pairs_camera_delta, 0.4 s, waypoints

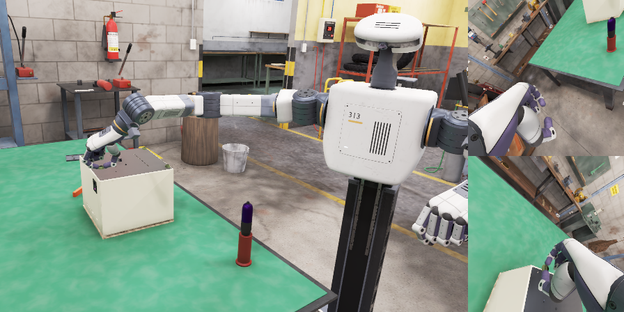R -401 39 1128, -17 85 50, -94 1 -33, 4, tips 17 33 106, 18 59 108, 7 45 65, -10 42 58, -21 41 52. L 371 163 674, -5 94 33, 99 0 16, 14, tips 18 -27 106, 17 -67 108, 6 -44 74, -10 -40 66, -21 -39 59. Base. Camera 655, 5 -94 -32

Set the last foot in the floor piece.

R: position x=-8 y=+10 z=+14 rotation rx=-0.2 ry=+10.4 rz=+3.2 grip=-4 thumb thumb_x=-1 thumb_y=+1 thumb_z=-1 index index_x=+1 index_y=-5 index_z=-2 middle middle_x=+0 middle_y=+0 middle_z=+0 ring ring_x=+0 ring_y=+0 ring_z=+0 little little_x=+0 little_y=+0 little_z=+0 | L: position x=+0 y=+0 z=+0 grip=-1 thumb thumb_x=+0 thumb_y=+0 thumb_z=+0 index index_x=+0 index_y=+1 index_z=+0 middle middle_x=+0 middle_y=+0 middle_z=+0 ring ring_x=+0 ring_y=+0 ring_z=+0 little little_x=+0 little_y=-1 little_z=-1 | base forward=+0 left=+0 turn_left=+0.0
